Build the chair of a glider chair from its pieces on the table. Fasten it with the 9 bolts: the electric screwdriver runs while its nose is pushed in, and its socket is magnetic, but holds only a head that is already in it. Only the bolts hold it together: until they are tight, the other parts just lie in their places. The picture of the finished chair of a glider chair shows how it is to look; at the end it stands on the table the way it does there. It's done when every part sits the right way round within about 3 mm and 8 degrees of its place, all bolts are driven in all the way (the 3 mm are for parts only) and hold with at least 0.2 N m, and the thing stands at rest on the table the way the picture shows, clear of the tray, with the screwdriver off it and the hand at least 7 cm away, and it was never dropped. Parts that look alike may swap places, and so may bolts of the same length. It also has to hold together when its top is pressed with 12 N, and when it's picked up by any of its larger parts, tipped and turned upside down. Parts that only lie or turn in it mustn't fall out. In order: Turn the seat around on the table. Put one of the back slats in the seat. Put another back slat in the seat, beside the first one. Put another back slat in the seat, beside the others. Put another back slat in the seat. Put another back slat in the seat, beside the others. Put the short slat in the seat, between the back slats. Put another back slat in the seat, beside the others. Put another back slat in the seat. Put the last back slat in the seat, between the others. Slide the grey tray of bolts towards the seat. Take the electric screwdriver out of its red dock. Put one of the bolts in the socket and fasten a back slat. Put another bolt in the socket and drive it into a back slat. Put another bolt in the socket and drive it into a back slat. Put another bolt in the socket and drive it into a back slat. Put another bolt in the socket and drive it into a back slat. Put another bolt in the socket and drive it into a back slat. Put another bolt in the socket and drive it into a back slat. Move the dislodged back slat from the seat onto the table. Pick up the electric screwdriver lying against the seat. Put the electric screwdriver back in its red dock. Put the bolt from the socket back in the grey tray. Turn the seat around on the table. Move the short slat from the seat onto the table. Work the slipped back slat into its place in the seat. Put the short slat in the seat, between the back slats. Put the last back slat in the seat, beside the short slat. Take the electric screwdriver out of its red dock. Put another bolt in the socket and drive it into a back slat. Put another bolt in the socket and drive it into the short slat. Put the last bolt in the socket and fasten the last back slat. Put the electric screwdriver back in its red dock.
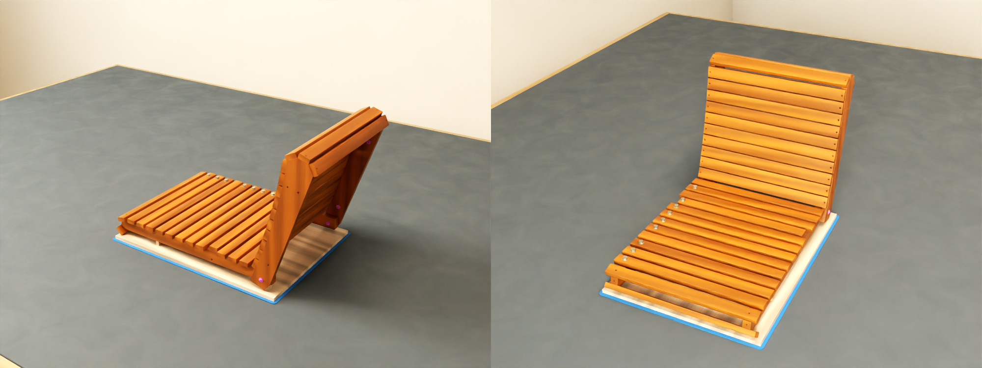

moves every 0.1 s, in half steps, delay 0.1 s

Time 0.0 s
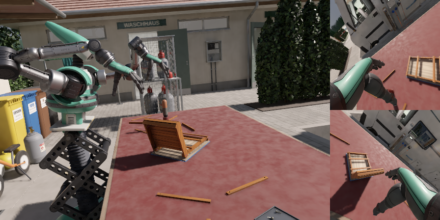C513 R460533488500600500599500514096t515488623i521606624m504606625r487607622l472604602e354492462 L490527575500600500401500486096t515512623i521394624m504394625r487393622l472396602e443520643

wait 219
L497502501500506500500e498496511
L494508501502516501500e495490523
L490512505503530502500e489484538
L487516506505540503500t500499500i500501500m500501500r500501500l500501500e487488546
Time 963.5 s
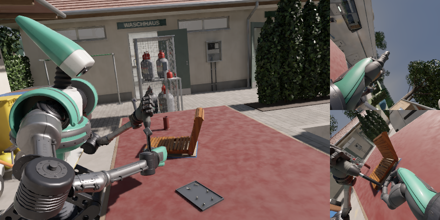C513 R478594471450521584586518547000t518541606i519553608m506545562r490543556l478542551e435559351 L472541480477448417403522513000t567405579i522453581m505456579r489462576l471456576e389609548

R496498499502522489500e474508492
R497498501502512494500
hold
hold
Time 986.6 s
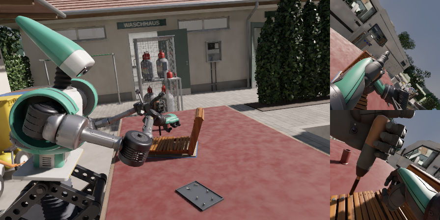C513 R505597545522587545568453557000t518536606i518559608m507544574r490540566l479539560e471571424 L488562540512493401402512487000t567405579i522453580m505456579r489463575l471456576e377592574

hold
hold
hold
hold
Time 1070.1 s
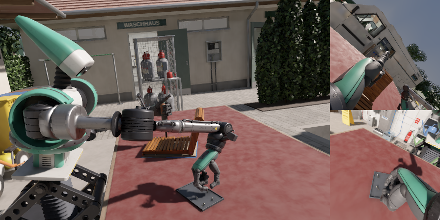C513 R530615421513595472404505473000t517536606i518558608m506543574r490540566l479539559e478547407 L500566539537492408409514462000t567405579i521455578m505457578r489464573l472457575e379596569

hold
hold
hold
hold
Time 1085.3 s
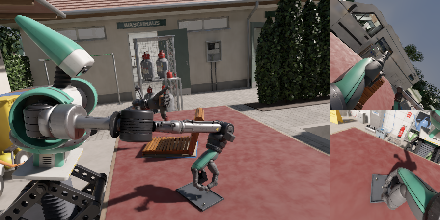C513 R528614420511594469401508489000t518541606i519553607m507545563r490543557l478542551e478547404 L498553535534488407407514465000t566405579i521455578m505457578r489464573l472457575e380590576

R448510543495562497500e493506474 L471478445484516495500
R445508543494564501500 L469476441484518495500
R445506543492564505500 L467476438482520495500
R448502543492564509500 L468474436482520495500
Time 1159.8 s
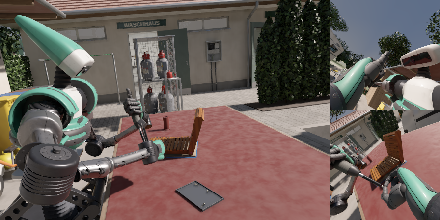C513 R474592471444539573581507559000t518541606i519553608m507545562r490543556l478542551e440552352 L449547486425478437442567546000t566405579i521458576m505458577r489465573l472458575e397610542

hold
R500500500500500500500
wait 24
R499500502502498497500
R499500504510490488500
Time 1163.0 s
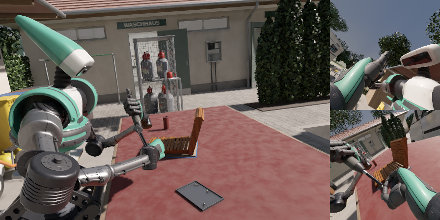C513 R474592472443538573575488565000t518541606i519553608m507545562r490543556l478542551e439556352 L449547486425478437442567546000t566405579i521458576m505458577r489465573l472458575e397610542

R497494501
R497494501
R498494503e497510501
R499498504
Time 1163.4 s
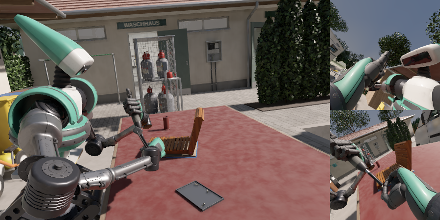C513 R473591472442538572572483567000t518541606i519553608m507545562r490543556l478542551e438560353 L449547486425478437442567546000t566405579i521458576m505458577r489465573l472458575e397609542

R501498506
R502496504
R502498504
R502500504
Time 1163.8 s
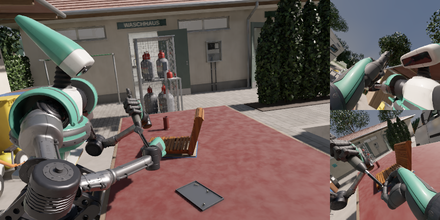C513 R474591473442538572572483567000t518541606i519553608m507545562r490543556l478542551e438562354 L449547486426478437442567546000t566405579i521458576m505458577r489465573l472458575e397610542

R501500503497504505500
R499500502491512513500
R497498498483518522500
R495498497481522526500
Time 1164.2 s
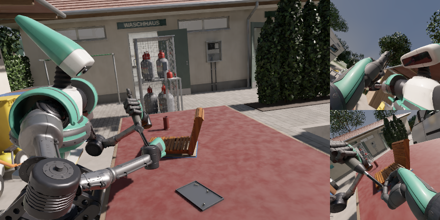C513 R474591473444537574576490564000t518541606i519553608m507545562r490543556l478542551e438561353 L449547486426478437441567546000t566405579i521458576m505458577r489465572l472458575e397610542

R495498497483520522500
R495498497490512512500
hold
hold
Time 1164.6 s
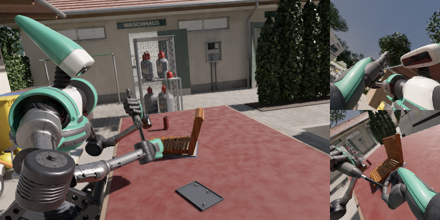C513 R473590472447538576583506555000t518541606i519553608m507545562r490543556l478542551e437554351 L449547486426478437442567546000t566405579i521458576m505458576r489465572l472458575e397610542

R498500499
hold
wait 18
R499498502501504498500
R497496501502508497500
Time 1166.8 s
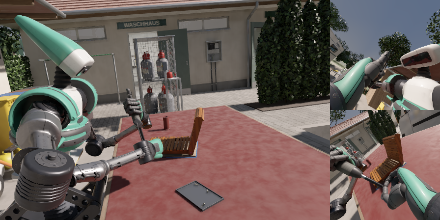C513 R473591472447538576583505555000t518541606i519553608m507545562r490543556l478542551e437554351 L449547486425478437441567546000t566404579i521458576m505458576r489465572l472458575e397610542

R497496501503508495500
hold
R499500502500500500500
R500500500498494503500
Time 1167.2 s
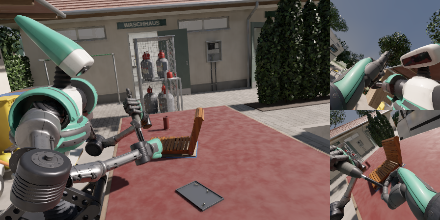C513 R473590472451538579585503552000t517541606i519553608m507545562r490543556l478542551e436554350 L449547486425478437442567546000t566404579i521458576m505458576r489465572l472458575e397610542

R500502500497492505500
hold
L500498500499500497500
hold
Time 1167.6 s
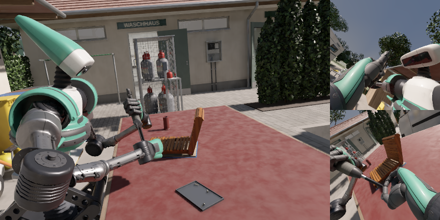C513 R473591472447538576583506555000t518541606i519553608m507545562r490543556l478542551e437554351 L449547486425478437442567546000t566404579i521458576m505458576r489465572l472458575e397610542

hold
hold
hold
hold
hold
hold
hold
hold
hold
hold
Rt503517488
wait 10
R500500500
R500502500
hold
hold
hold
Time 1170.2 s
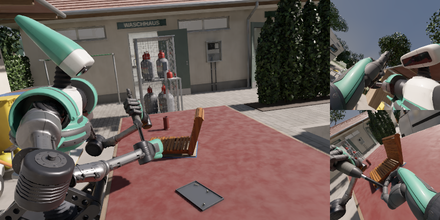C513 R473591472447538576583506555000t518541606i519553608m507545562r490543556l478542551e437554351 L449547486425478437442567546000t566404579i521458576m505458576r489465572l472458575e397610542

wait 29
R498498499
hold
hold
R499498502
hold
Rt502512492i503488492
Rt501504498i501496498
Rt500499500i500501500
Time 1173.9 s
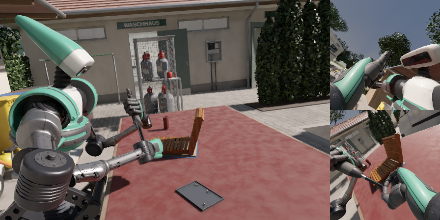C513 R473591472447538576583506555000t518541606i519553608m507545562r490543556l478542551e437554351 L449547486425478437442567546000t566404579i521458576m505458576r489465572l472458575e397610542

Rt500498500
Rt500497500i500502500
Rt500497500i500503500
Rt500497500i499504500
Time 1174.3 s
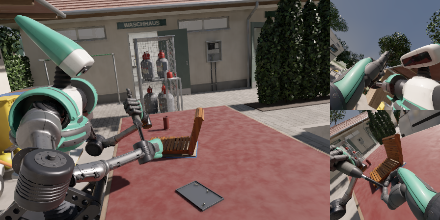C513 R473590472447538576583506555000t518539606i519554608m507545562r490543556l478542551e437554351 L449547486425478437442567546000t566404579i521458576m505458576r489465572l472458575e397610542

hold
R501498498m500499504r500500503l500499503 L499496502
R509494487m500499506r500499504 L498486511501498498500
R516492482502498501500m500500507r500498507l501498506 L502478525502494501500
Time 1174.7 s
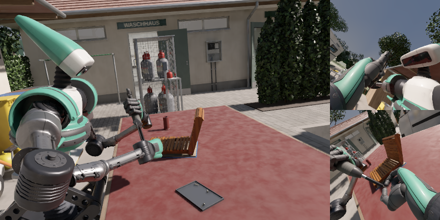C513 R473590472447538576583506555000t517537606i518558608m507544564r490542557l478541552e437554351 L449546486425478437442567546000t566404579i521458576m505458576r489465572l472458575e397610543

R515490510503496507500m500500506l500499504 L519480544506486506500
R506490549504494512500m499500505r500500504l500500503 L541490558508478513500
R496492583506494516500m499499504r500500502l500500502 L562500569512470518500i500501497e489484550
R489496598506494516500t500499500m500500502r500500502 L572506576513464520500
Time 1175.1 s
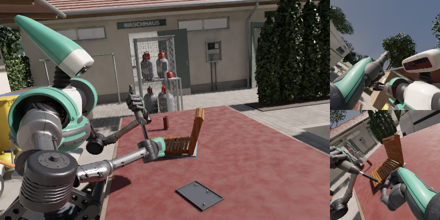C513 R476589474444534575582508557000t517536606i518559608m507544571r490541563l478540557e440556353 L453543493432477430435563542000t566404579i521458576m505458576r489465572l472458575e396608547

R485498603506494516500m500500502 L577510576516462520500m500500496
R484498604506494516500r500500502l500500501e572522573 L576512574516462520500i500501496
R484498604506494516500r500499501 L578512575516462523500
R483500606506494516500l500499501 L578512575516462523500
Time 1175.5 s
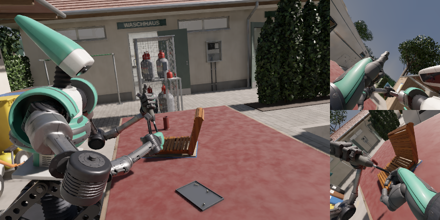C513 R473588494437524574578514562000t517536606i518559608m506543574r490541565l479540558e454562366 L469546508456477413418548529000t566404579i521458576m505459576r489465572l472458575e395605556

R481502605506494516500 L578510575516462523500
R481500605506496516500 L577510572516462520500
R483500603506496516500 L573510567516464520500
R482500601506494516500e527526594 L568510564514466519500e501466546
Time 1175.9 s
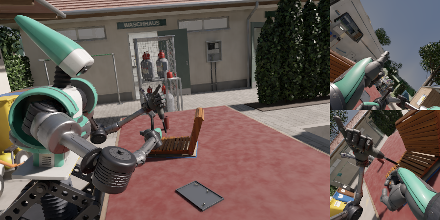C513 R469587516431513571572520566001t517535606i518559608m506543574r490540566l478539559e464568383 L486548522483482403406532511000t566404579i521459575m505459576r489465572l472458575e395600565

R485502593506494516500 L559512556512470518500
R486500587506496513500 L552516548512474515500
R488500576504496512500 L540522533510480511500
R489498567503498509500 L528528523507484507500
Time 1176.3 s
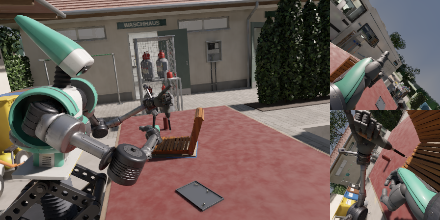C513 R466587535427502568567525570001t517535606i518559608m506543574r490540566l478539559e468574402 L499551534505489401402520493000t565404579i521459575m505459576r489465572l472458575e395594573

R492500557503498509500 L514530512
R493500548503498507500 L505526503503496502500
R493500536503498507500 L499516497
R494500527
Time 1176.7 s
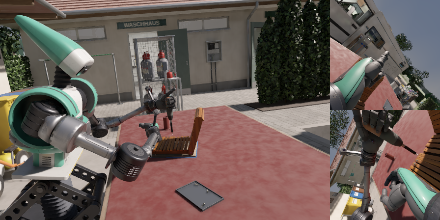C513 R464587547425496566563527573001t517535606i518559608m506543574r490540566l478539559e467579414 L504557538512492401402517487000t565404579i521459575m505459576r489465572l472458575e395594572

R496500514501500503500 L498498499502500501500
hold
hold
hold
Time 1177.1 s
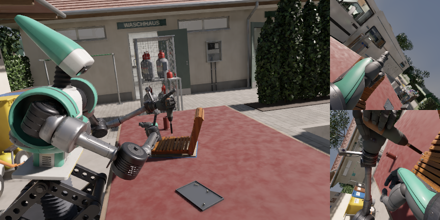C513 R463587551425494566562528573001t517535606i518559608m506543574r490540566l478539559e466580418 L504558537512493401402517487000t565404579i521459575m505459576r489465572l472458575e395594573

hold
hold
hold
hold
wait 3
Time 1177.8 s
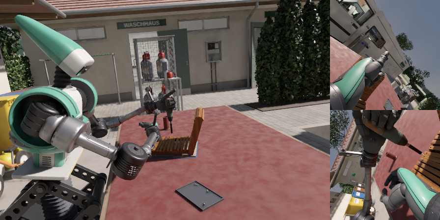C513 R463587550425494566562528573001t517535606i518559608m506543574r490540566l478539559e466580418 L504558537512493401402517487000t565404579i521459575m505459576r489465572l472458575e395594573

hold
hold
hold
hold
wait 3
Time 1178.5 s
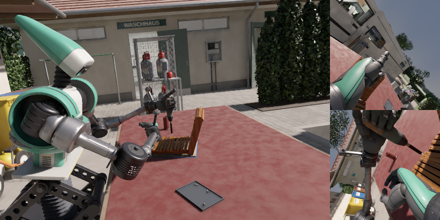C513 R463587550425494566562528573001t517535606i518559608m506543574r490540566l478539559e466580418 L504558537512493401402517487000t565404579i521459575m505459576r489465572l472458575e395594573

hold
hold
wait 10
L498500499503500502500
L499504494506500502500
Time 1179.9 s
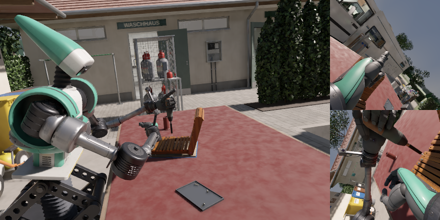C513 R463587550425494566562528573001t517535606i518559608m506543574r490540566l478539559e466580418 L504558537512493401402517487000t565404579i521459575m505459576r489465572l472458575e395594573

L500508493506500502500
L501506496
L498504499
L498504499
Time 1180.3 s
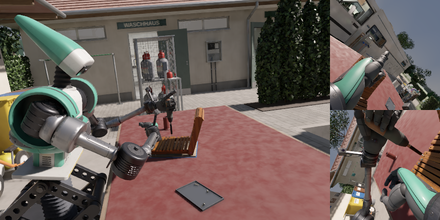C513 R463587550425494566562528573001t517535606i518559608m506543574r490540566l478539559e466580418 L504560537512495401402516487000t565404579i521459575m505459576r489465572l472458575e394593573

L498504499
L500504500
L500504500
L500504500
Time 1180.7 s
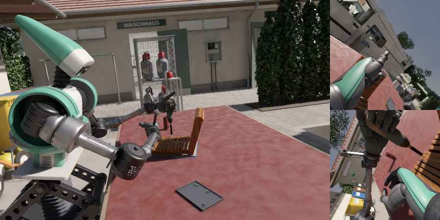C513 R463587550425494566562528573001t517535606i518559608m506543574r490540566l478539559e466580418 L504561537512495401402516487000t565404579i521459575m505459576r489465572l472458575e394594573

L498502499
L498500499
hold
hold
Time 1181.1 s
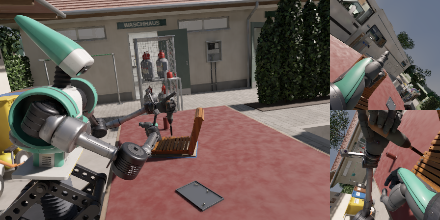C513 R463587550425494566562528573001t517535606i518559608m506543574r490540566l478539559e466580418 L504562537512495401402516487000t565404579i521459575m505459576r489465572l472458575e394594572

hold
hold
hold
hold
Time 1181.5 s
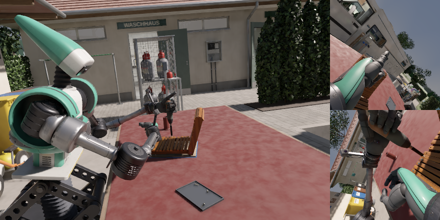C513 R463587550425494566562528573001t517535606i518559608m506543574r490540566l478539559e466580418 L504562537512495401402516487000t565404579i521459575m505459576r489465572l472458575e394594572

hold
hold
hold
hold
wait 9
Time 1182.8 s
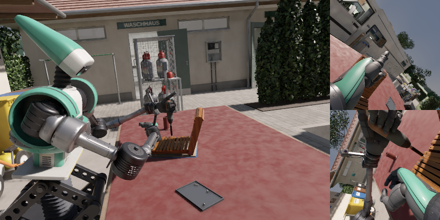C513 R463587550425494566562528573001t517535606i518559608m506543574r490540566l478539559e466580418 L504562537512495401402516487000t565404579i521459575m505459576r489465572l472458575e394594572

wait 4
L500500500
hold
L503500499
hold
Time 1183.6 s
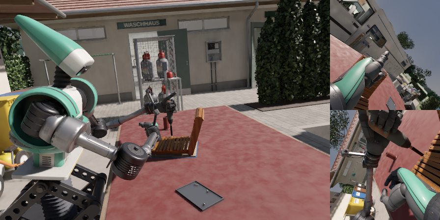C513 R463587550425494566562528573001t517535606i518559608m506543574r490540566l478539559e466580418 L504562537512495401402516487000t565404579i521459575m505459576r489465572l472458575e394594572

L503498499
L501498498
L501498498
L501500498
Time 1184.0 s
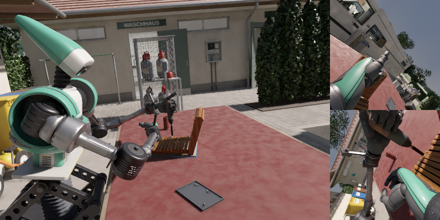C513 R463587550425494566562528573001t517535606i518559608m506543574r490540566l478539559e466580418 L505562537512495401402516487000t565404579i521459575m505459576r489465572l472458575e395594572

hold
L500502500
L498502499
L498502499
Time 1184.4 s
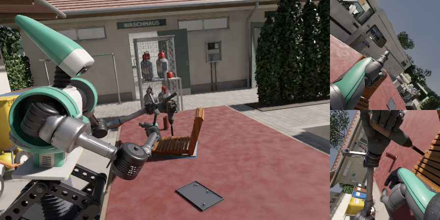C513 R463587550425494566562528573001t517535606i518559608m506543574r490540566l478539559e466580418 L505563537512495401402516487000t565404579i521459575m505459576r489465572l472458575e395594572

L498502499
hold
hold
hold
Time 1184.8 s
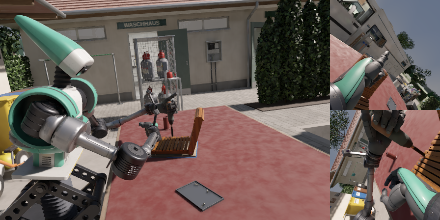C513 R463587550425494566562528573001t517535606i518559608m506543574r490540566l478539559e466580418 L505563536512495401402516487000t565404579i521459575m505459576r489465572l472458575e395595572

hold
hold
hold
hold
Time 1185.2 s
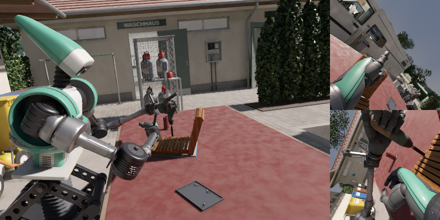C513 R463587550425494566562528573001t517535606i518559608m506543574r490540566l478539559e466580418 L505563536512495401402516487000t565404579i521459575m505459576r489465572l472458575e395595572

hold
hold
hold
hold
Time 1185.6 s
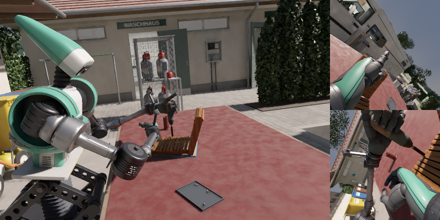C513 R463587550425494566562528573001t517535606i518559608m506543574r490540566l478539559e466580418 L505563536512495401402516487000t565404579i521459575m505459576r489465572l472458575e395595572

hold
hold
hold
hold
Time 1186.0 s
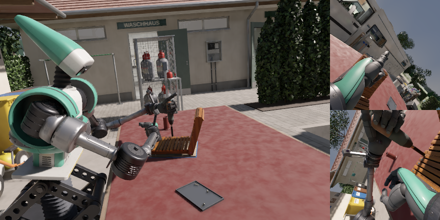C513 R463587550425494566562528573001t517535606i518559608m506543574r490540566l478539559e466580418 L505563536512495401402516487000t565404579i521459575m505459576r489465572l472458575e395595572

hold
hold
hold
hold
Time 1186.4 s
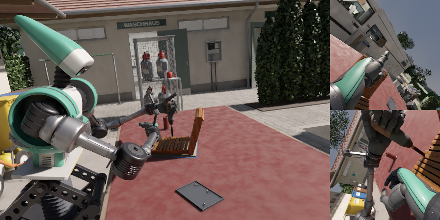C513 R463587550425494566562528573001t517535606i518559608m506543574r490540566l478539559e466580418 L505563536512495401402516487000t565404579i521459575m505459576r489465572l472458575e395595572

hold
hold
hold
hold
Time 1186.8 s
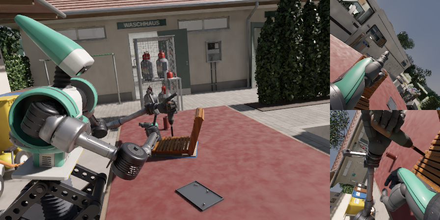C513 R463587550425494566562528573001t517535606i518559608m506543574r490540566l478539559e466580418 L505563536512495401402516487000t565404579i521459575m505459576r489465572l472458575e395595572

hold
hold
hold
hold
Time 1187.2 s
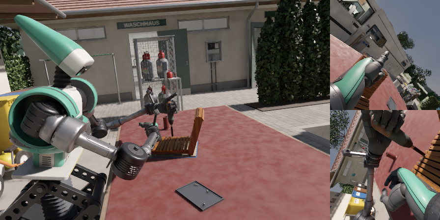C513 R463587550425494566562528573001t517535606i518559608m506543574r490540566l478539559e466580418 L505563536512495401402516487000t565404579i521459575m505459576r489465572l472458575e395595572

hold
L500498500500500500500
hold
L500502500497500501500
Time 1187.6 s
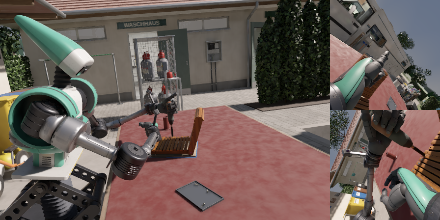C513 R463587550425494566562528573001t517535606i518559608m506543574r490540566l478539559e466580418 L505563536512495401402516487000t565404579i521459575m505459576r489465572l472458575e395595572

L500504500
L500508500
L501510498
L501510498
